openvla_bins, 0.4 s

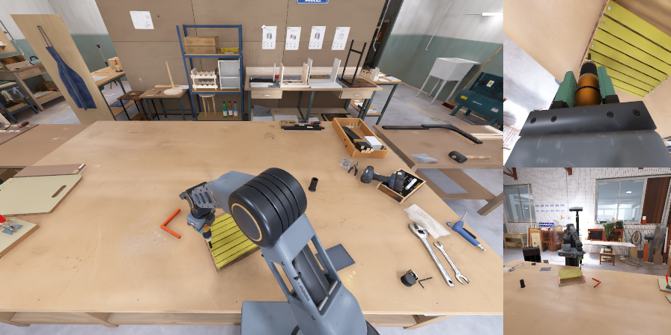R -190 222 703, -14 71 69, 46 -57 68, 35. Base. Camera 1620, 0 -76 -65

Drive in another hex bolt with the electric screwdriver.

128 129 128 128 128 128 66 128 128 128
